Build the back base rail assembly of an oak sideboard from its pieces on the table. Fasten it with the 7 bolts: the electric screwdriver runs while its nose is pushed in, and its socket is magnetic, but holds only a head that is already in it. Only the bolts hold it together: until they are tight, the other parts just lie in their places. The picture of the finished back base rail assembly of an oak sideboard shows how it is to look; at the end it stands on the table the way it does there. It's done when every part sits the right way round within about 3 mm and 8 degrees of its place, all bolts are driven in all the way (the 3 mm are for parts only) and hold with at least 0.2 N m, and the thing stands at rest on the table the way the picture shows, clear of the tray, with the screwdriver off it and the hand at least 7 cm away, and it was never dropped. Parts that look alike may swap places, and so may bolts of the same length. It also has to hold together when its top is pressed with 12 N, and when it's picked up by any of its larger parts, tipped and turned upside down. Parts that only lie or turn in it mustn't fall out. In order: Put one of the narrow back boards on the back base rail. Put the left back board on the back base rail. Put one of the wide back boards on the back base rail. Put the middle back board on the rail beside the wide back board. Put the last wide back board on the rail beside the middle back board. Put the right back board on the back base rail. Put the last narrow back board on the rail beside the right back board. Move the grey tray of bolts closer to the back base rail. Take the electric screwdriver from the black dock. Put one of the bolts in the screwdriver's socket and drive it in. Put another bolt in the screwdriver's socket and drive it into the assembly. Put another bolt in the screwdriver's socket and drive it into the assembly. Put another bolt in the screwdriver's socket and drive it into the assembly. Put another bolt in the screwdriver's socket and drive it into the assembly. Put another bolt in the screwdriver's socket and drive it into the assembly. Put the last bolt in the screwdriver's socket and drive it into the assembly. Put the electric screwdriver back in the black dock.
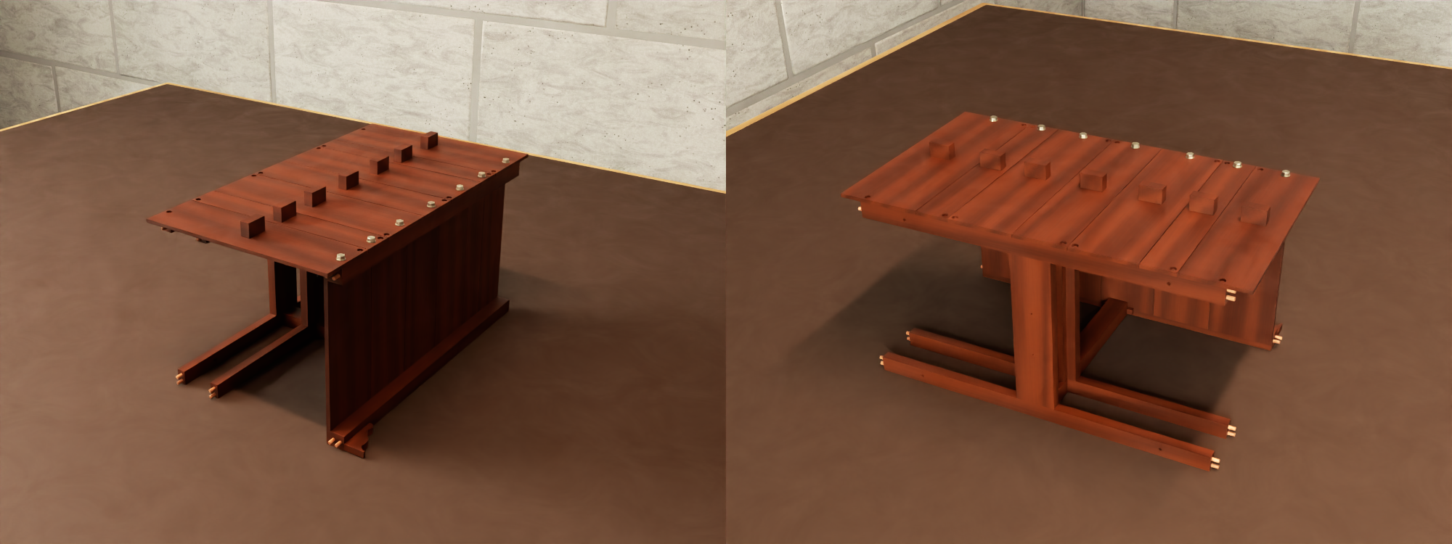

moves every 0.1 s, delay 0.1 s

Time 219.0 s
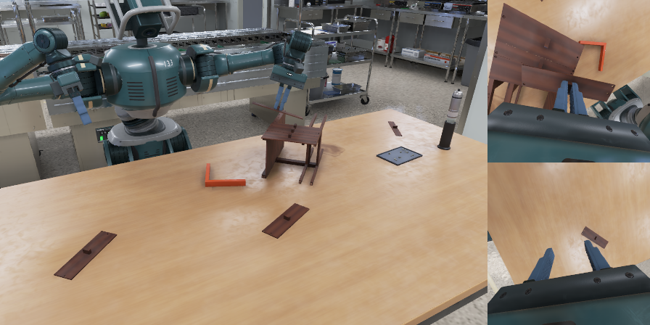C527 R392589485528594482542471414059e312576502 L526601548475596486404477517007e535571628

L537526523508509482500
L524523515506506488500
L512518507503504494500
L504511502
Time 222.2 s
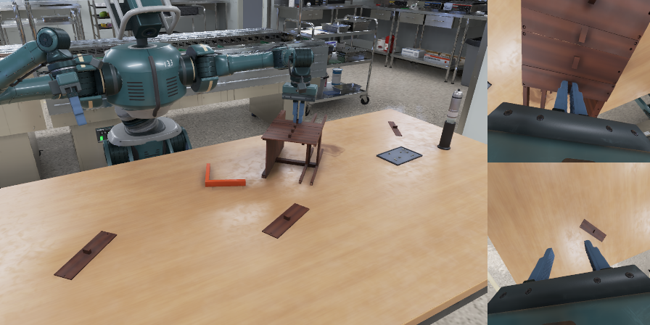C527 R390590485523595478543470415059e312575502 L543616559500600500404500530007e535575632

L500502500
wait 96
L500501500500500500519
hold
L500500500
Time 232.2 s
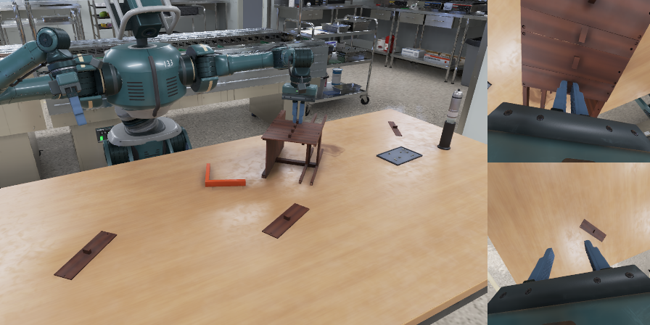C527 R389590485523595478543470415059e312575502 L542616559500600500404500530014e535575632

hold
hold
L501494500
L501486500
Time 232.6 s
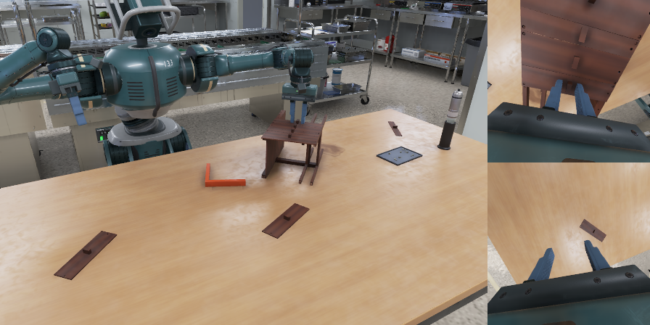C527 R389590485523595478543470415059e312575502 L542616559500600500404500529026e535575632

L502482502500498500500
L504482504500494500500
L512485509500485500500
L520489514500476500500
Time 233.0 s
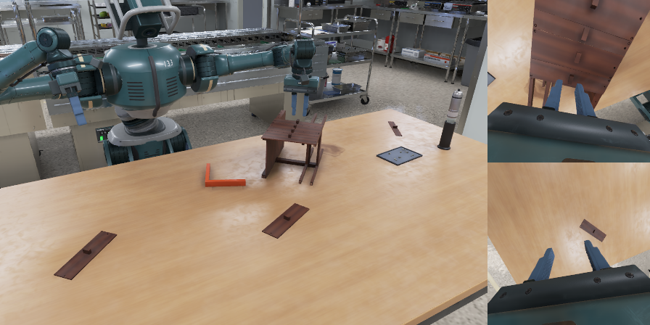C527 R389590485523595478543470415059e312575502 L544608560500600500403500524026e535573632

L526493518500470500500
L528496521501467500500
L529498522501466500500
L529499521500466500500
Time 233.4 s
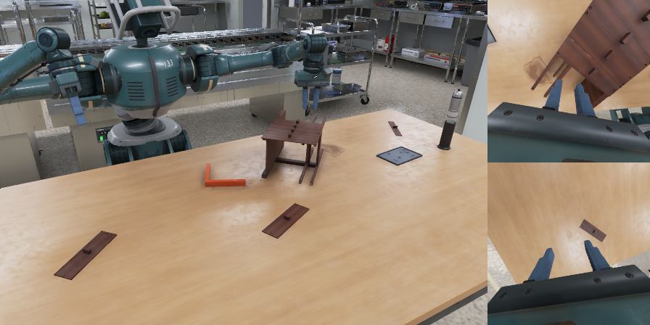C527 R390590485523595478543470415059e312575502 L555606568499600500402499479026e534574635

L529500521500466499500
L529501521500466499500
L529501521500466500500
L529501521500465500500
